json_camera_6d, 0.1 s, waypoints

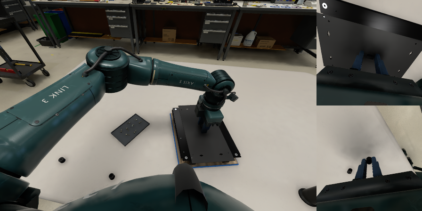R 722 319 305, 0 71 71, -60 56 -57, 16. L 178 83 524, 0 71 71, 7 71 -70, 32. Base. Head 10 45. Camera 1252, 0 -71 -71
{"right": {"position": [0.722, 0.319, 0.305], "rotation": [0.798, 0.425, -0.427, -0.603, 0.563, -0.566], "gripper": 0.016}, "left": {"position": [0.178, 0.083, 0.524], "rotation": [0.997, -0.054, 0.049, 0.073, 0.706, -0.704], "gripper": 0.032}, "base": [0.000, 0.000, 0.000], "head": [0.174, 0.785]}

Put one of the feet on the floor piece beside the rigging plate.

{"right": {"position": [0.693, 0.266, 0.271], "rotation": [0.890, 0.325, -0.318, -0.455, 0.625, -0.635], "gripper": 0.009}, "left": {"position": [0.178, 0.075, 0.514], "rotation": [0.998, -0.049, 0.043, 0.065, 0.709, -0.702], "gripper": 0.033}, "base": [0.000, 0.000, 0.000], "head": [0.166, 0.777]}
